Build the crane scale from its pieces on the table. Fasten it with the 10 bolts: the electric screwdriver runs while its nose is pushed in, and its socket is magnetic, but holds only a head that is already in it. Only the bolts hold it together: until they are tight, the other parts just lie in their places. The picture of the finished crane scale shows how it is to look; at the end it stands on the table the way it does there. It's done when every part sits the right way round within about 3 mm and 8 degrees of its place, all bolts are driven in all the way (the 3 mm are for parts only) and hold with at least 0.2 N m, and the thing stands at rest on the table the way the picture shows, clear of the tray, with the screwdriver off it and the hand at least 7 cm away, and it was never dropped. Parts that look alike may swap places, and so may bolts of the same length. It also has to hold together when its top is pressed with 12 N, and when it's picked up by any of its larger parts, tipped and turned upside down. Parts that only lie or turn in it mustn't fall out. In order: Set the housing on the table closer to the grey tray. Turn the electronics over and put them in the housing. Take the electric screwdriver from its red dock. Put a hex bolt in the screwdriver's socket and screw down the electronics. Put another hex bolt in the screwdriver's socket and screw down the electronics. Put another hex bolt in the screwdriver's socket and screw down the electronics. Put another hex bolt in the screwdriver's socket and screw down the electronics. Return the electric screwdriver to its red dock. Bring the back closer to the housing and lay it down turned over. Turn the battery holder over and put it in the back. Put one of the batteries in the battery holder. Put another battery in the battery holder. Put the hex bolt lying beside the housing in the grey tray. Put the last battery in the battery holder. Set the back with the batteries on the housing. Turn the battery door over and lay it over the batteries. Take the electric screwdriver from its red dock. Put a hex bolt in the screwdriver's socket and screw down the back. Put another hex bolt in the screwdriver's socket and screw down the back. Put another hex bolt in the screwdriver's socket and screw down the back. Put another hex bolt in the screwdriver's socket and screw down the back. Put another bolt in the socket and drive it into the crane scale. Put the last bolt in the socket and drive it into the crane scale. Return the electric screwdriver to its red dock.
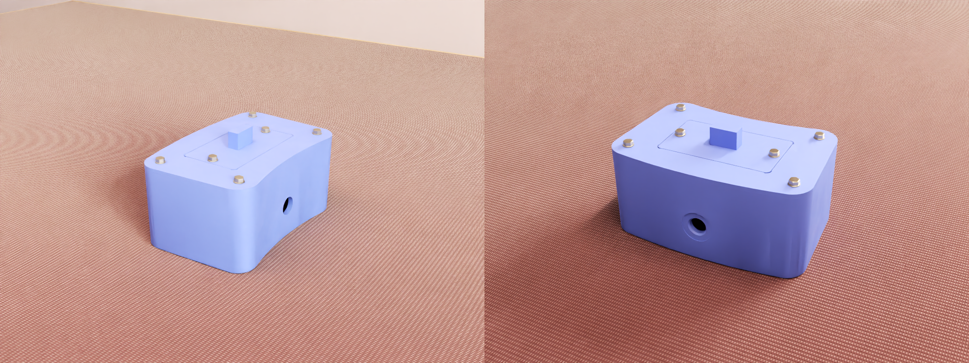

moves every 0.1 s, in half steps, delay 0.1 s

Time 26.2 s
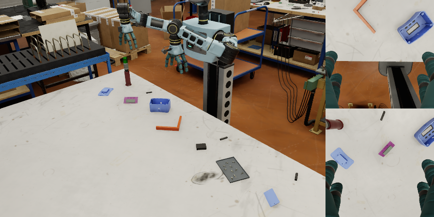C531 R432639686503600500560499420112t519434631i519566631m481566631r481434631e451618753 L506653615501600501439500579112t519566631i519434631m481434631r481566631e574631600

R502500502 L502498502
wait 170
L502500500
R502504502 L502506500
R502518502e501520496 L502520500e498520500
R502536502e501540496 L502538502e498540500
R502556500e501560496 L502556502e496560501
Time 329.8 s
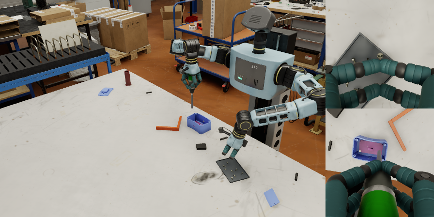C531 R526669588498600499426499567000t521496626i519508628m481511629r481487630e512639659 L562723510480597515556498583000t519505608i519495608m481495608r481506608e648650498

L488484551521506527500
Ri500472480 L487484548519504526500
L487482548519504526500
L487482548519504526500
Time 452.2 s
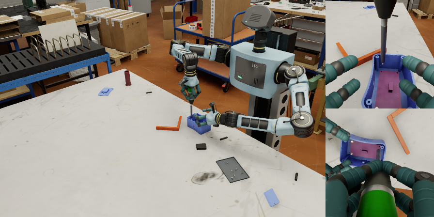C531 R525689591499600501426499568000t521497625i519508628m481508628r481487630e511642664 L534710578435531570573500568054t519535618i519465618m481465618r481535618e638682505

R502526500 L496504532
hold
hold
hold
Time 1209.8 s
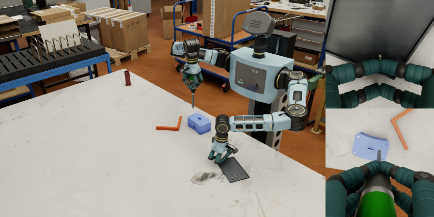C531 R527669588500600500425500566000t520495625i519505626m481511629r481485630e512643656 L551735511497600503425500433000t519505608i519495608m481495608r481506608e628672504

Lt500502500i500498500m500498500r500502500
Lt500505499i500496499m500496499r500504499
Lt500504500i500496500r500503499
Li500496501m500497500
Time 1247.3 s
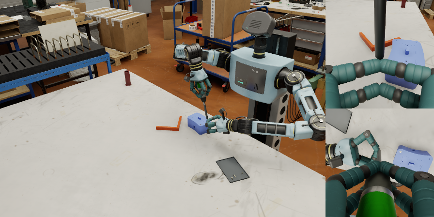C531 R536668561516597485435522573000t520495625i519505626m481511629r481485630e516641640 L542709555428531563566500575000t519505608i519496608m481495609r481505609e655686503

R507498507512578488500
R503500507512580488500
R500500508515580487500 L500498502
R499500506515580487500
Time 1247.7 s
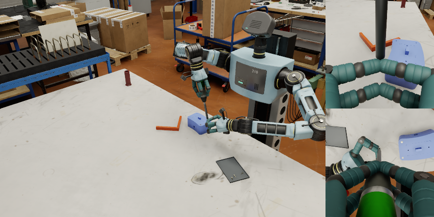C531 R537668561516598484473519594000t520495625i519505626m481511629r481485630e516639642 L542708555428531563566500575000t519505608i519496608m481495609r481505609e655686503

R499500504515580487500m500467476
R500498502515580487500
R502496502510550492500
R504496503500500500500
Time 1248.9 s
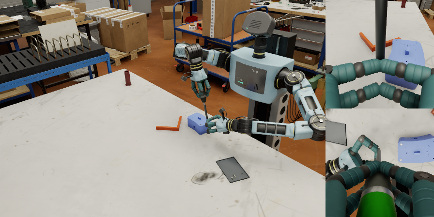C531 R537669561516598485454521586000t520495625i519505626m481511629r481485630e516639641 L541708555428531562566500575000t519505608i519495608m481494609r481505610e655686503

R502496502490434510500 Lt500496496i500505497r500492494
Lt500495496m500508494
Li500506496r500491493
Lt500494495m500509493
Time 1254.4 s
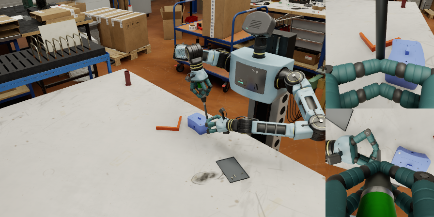C531 R536669561516598484427522565000t520495625i519505626m481511629r481485630e516641640 L541708555428531562566500575000t519505608i519496608m481494609r481505609e655686503

Lt500506500i500494500m500495500r500505500
Lt500506500i500494500m500495499r500505499
hold
Lm500498500
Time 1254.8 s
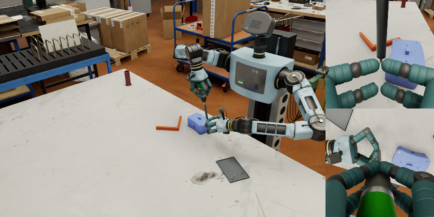C531 R536669562516598485427522565000t520495625i519505626m481511629r481485630e516641640 L541708555428531562566500575003t519510608i519491609m481490609r481510610e655686503

R502496502498500500500
hold
R501496504 L499498504
R496492509500500500500 L495496517500506500500
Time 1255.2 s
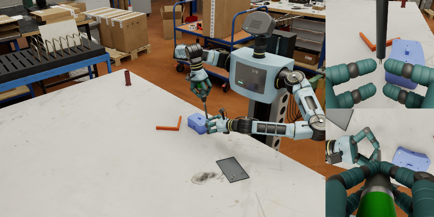C531 R536668561516597484427522564000t520495625i519505626m481511629r481485630e516641640 L541708555428531562566500575007t519512609i519489609m481488609r481512609e655686503

R490488518502500502500 L490492533500512500500t500506500i500493500m500494500r500507500
R479498545507500507500 L484488550500520500500t500515503i500484503m500485503r500516503
R468514571510500512500e488500551 L482488562500522500500t500521509i500477509m500478509r500522509e444506503
R457530594515500515500 L480490570500520500500t500517508m500482508r500518508
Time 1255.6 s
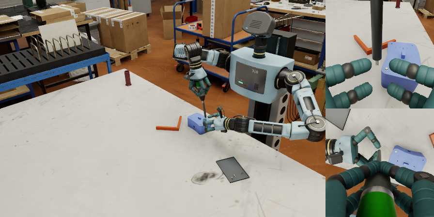C531 R534668565514598486426520565000t520495625i519505626m481511629r481485630e515641642 L540707560433531567571499571026t519522611i519480610m481480611r481521611e652687503

R453538605517500518500 L478494571500516500500
R450542609517500518500 L478500571
R451546607517498518500 L477506567500506502500
R460548582513498515500 L480508563
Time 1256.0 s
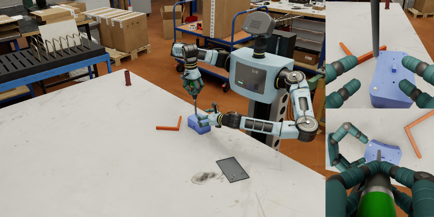C531 R527675581505600494425507566000t520495625i519505626m481511629r481485630e513643654 L536707572439531573577499564053t519535617i519465618m481466618r481535617e642687504

R473546554510500510500 L483508556
R487532526 L490504539500500500500
hold
R502504502502500500500
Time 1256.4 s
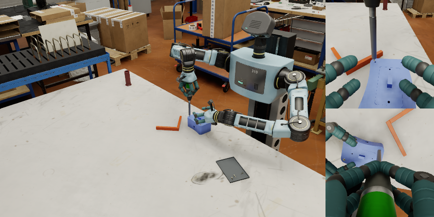C531 R522681590499600499425500566000t520495625i519505626m481511629r481485630e511646663 L533708579439531573577500564053t519535617i519465618m481465618r481535618e636688506

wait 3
R502496502
hold
hold
R502496500
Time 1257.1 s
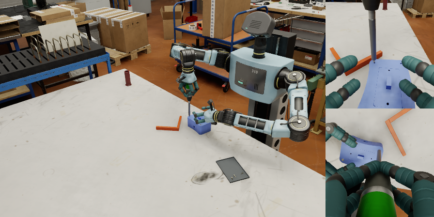C531 R522682590499600500425500566000t520495625i519505626m481511629r481485630e511646663 L533708580439531573577500564053t519535617i519465618m481465618r481535618e635688506

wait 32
R502500502
R503502505
R503504505
hold
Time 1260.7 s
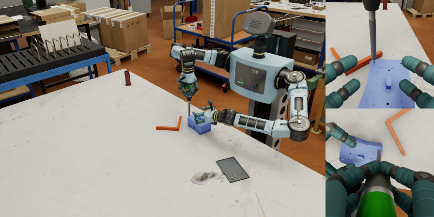C531 R522683591499600500425500566000t520495625i519505626m481511629r481485630e511647663 L533708580439531573577500564053t519535617i519465618m481465618r481535618e635688506

R502502502
R500504500
R500506500
R502506500
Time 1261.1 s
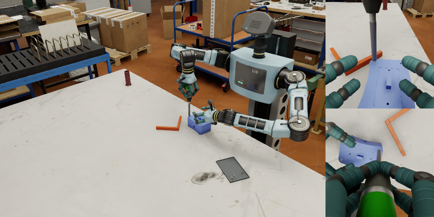C531 R522684591499600500425500566000t520495625i519505626m481511629r481485630e511647663 L533708580439531573577500564053t519535617i519465618m481465618r481535618e635688506

R502506500
R502506500
hold
R502496500
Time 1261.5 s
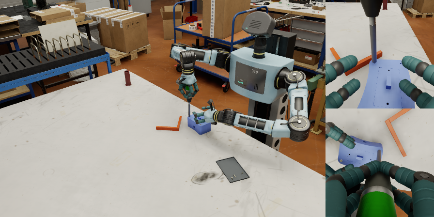C531 R522684591499600500425500566000t520495625i519505626m481511629r481485630e511648663 L533708580439531573577500564053t519535617i519465618m481465618r481535618e635688506

hold
hold
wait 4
L507498495498500498500
L520498483491500492500
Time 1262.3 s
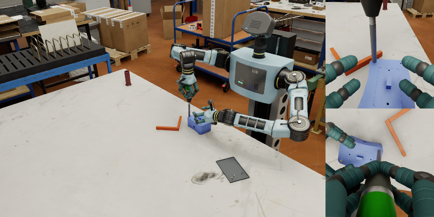C531 R522684591499600500425500566000t520495625i519505626m481511629r481485630e511648663 L533708580439531573577500564053t519535617i519465618m481465618r481535618e635688506

L533498466483498484500
L550498442470496474500
L561496426462492464500
L569494416456484455500
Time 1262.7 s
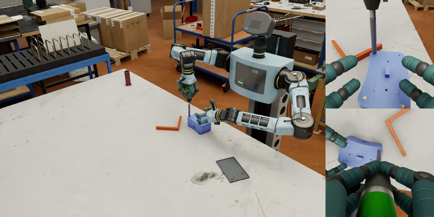C531 R521684591499600500425500566000t520495625i519505626m481511629r481485630e511648663 L537708575441541570576499564053t519535617i519465618m481465618r481535618e638681503

L574492412453476450500
L574494411451470448500
L570496414453468450500
L557498426459472457500
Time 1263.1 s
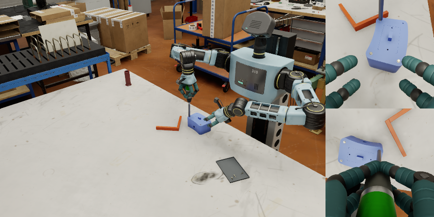C531 R522684591499600500425500566000t520495625i519505626m481511629r481485630e511648663 L549708562449569551569498573053t519535617i519465618m481465618r481535618e646666499

R502498502 L543498445468480465500e502454502
Re500500500 L527498467480488478500
Le494482501
hold
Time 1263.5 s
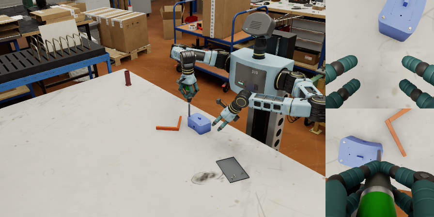C531 R522684591499600500425500566000t520495625i519505626m481511629r481485630e511648663 L556709551459586530558500581053t519535617i519465618m481465618r481535618e648658499

hold
hold
hold
hold
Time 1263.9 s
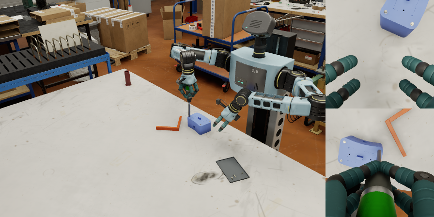C531 R522684591499600500425500566000t520495625i519505626m481511629r481485630e511647664 L557708550461588528558500582053t519535617i519465618m481465618r481535618e647657499

R502502500
R502508500
R502514500
R502518502
R500520502
R500518502
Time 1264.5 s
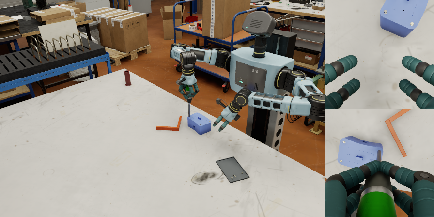C531 R522685591499600500425500566000t520495625i519505626m481511629r481485630e511648664 L557708550461588528558500582053t519535617i519465618m481465618r481535618e647657499

R500522500
R500524500
hold
hold
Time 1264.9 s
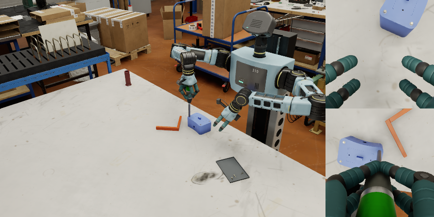C531 R522686591499600499425500566000t520495625i519505626m481511629r481485630e511648664 L557708550460587528558500582053t519535617i519465618m481465618r481535618e647657499

R498526502
hold
R496526501501500496500
R491526502499500494500
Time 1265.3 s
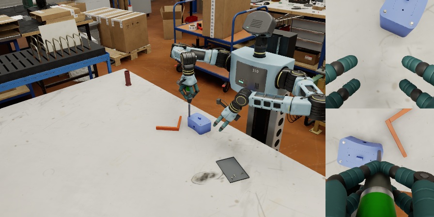C531 R522686591499600499425499566000t520495625i519505626m481511629r481485630e511648664 L557708550460587528558500582053t519535617i519465618m481465618r481535618e647657499

R489526504498500489500
R487526504498500489500
R489526504498500487500
R489526504498500487500
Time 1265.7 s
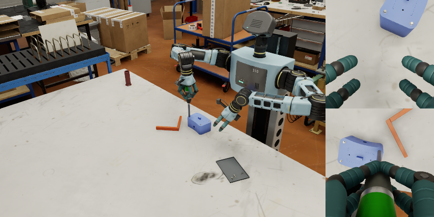C531 R521686591503600499425503566000t520495625i519505626m481511629r481485630e511649665 L557708550460587528558500582053t519535617i519465618m481465618r481535618e647657499

R489526504498500487500
R489526502498500487500
R489526502498500487500
R491526502498500487500
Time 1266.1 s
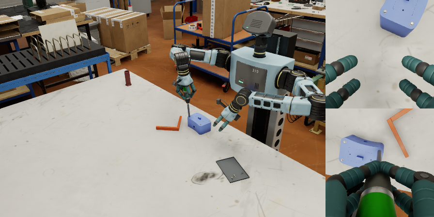C531 R519686591509600497425508566000t520495625i519505626m481511629r481485630e511650666 L557708550460587528558500582053t519535617i519465618m481465618r481535618e647657499

hold
R500526502
R502526500
hold
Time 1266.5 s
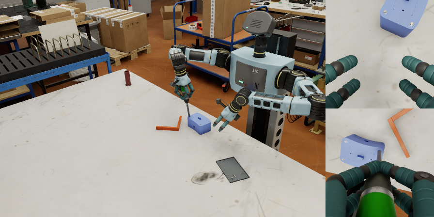C531 R517687592513599496426512566000t520495625i519505626m481511629r481485630e511651666 L557708550461588528558500582053t519535617i519465618m481465618r481535618e647657499

hold
hold
hold
R504526501
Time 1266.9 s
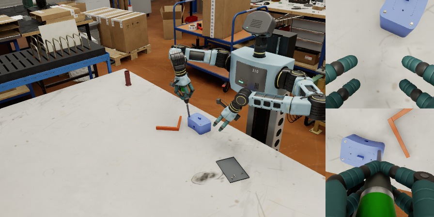C531 R517687592513599496426513566000t520495625i519505626m481511629r481485630e511651666 L557708550460588528558500582053t519535617i519465618m481465618r481535618e647657499

hold
R504526501
hold
hold
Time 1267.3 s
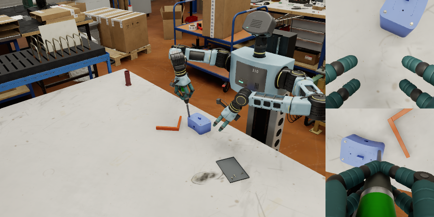C531 R517687592513599496426513566000t520495625i519505626m481511629r481485630e511651666 L557708550460588528558500582053t519535617i519465618m481465618r481535618e647657499

R504528499
hold
hold
R502526500
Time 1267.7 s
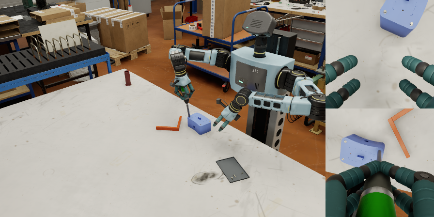C531 R517687592513599496426513566000t520495625i519505626m481511628r481485629e511651666 L557708550460588528558500582053t519535617i519465618m481465618r481535618e647657499

hold
hold
hold
hold
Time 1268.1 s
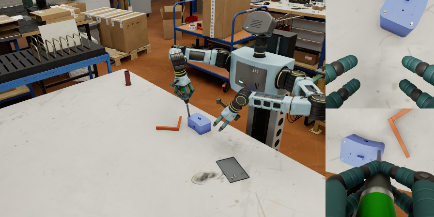C531 R517687592514599496426513566000t520495625i519505626m481511628r481485629e511651666 L557708550461588528558500582053t519535617i519465618m481465618r481535618e647657499

hold
hold
hold
hold
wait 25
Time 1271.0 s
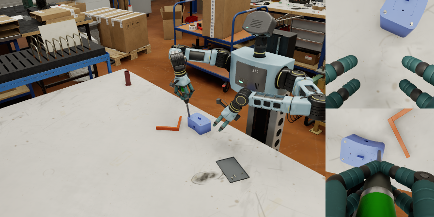C531 R517687592514599496426513566000t520495625i519505626m481511628r481485629e511651666 L557708550460588528558500582053t519535617i519465618m481465618r481535618e647657499

hold
hold
hold
hold
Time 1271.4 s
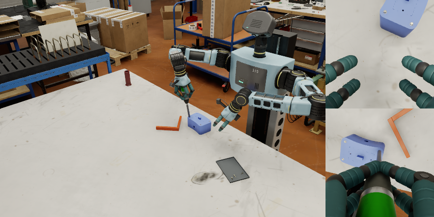C531 R517687592514599496426513566000t520495625i519505626m481511628r481485629e511651666 L557708550460588528558500582053t519535617i519465618m481465618r481535618e647657499

hold
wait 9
R506524499 L500502498502496498500t500492494i500508494m500508494r500492494
R513514498502500509500 L502504490507478493500t500489491i500511491m500511491r500489491
R519502496503500515500 L507506477515456485500t500490493i500511492m500510492r500489492
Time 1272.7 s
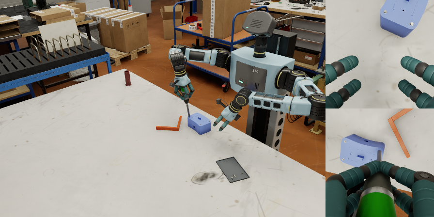C531 R517687592514599496426513566000t520495625i519505626m481511628r481485629e511651666 L557708550461588528557499582046t519530614i519468615m481469615r481531615e647657499

R525496495504500521500 L510506461523428474500t500491497i500509496m500508496r500491496
R525490497504500523500 L510508449531406465500t500489499i500510498m500510498r500490498
R521490498502500519500 L511510443536392460500t500488499i500513499m500512499r500488499
R515494497502500513500 L511514443536386460500t500499499i500503499m500503499r500497499e508492500
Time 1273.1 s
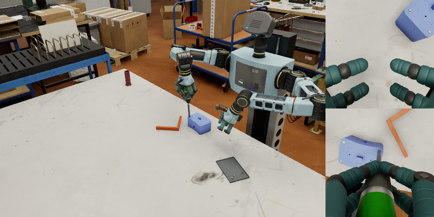C531 R520686591503600499425503566000t520495625i519505626m481511628r481485630e511649665 L558710544463589525519481596020t519517609i519481609m481480609r481519609e649657499

L513516441536382462500t500497498i500506497m500506497r500494497
R506498499501500504500 L514516440534380464500t500495497i500509495m500509495r500491495
R509496498503500507500 L514516438532378463500t500492496i500510494m500511494r500490494
R516494491508500514500 L514516438531378465500t500495498i500507496r500493496
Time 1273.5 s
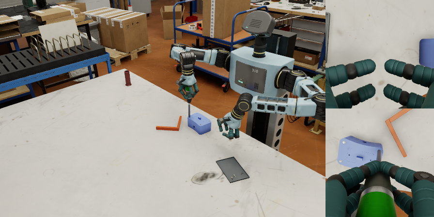C531 R522685590499600500425499566000t520495625i519505626m481511628r481485630e511648663 L560712534468592521453465581005t519511607i519490606m481489606r481511606e651657499

R528494481516500523500e509468443 L514516438528376469500t500496499i500505498m500505498r500495498e502492500
R540496471523500531500e518448420 L515516436526376470500t500503504i500496505m500496505r500504505
R549500467528500536500e529436404 L515516434524376472500
R549506467529500538500e540432398 L513518431523374474500
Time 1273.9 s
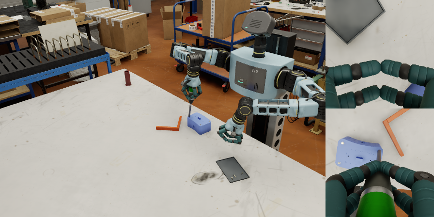C531 R525685588490599507425488565000t520495625i519505626m481511628r481485630e512644656 L562715524472595516412468534000t519508606i519494605m481493605r481507605e652656499

R547512468529500538500e548436397 L513518431521374478500r500502502
R542514472528500536500e554444402 L511518433520372479500
R535512478523500529500e551456418 L509518434518372481500i500499501
R528504483516500521500e544464439 L508518436518372481500
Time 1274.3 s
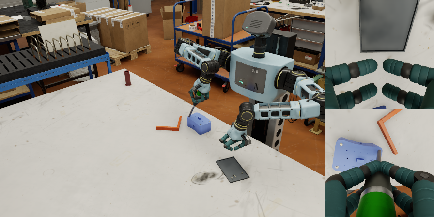C531 R532687583470592523431462561000t520495625i519505626m481511628r481485630e519633640 L564717513476596510409481464005t519511609i519490608m481489609r481511609e652655499

R519488487e537464464 L508516438515372485500
R512470492500500500500e530460494 L510512439513372486500
R494448509485500481500e505462548 L512512439511370488500
R479432524471500462500 L512510437508370489500
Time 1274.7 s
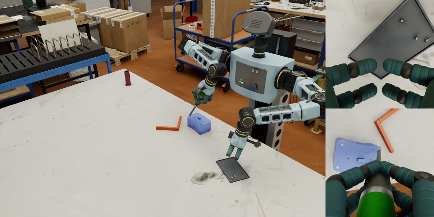C531 R535686580462587530435452558000t520495625i519505626m481511628r481485630e525627633 L565720502480598504454494411006t519511609i519489609m481489609r481511609e651655499

R465422536461500450500 L510510437506370491500
R460424539457500447500 L510510439505370493500
R463434536464500452500 L509512441503372496500
R470448529472500464500 L511516445502380498500
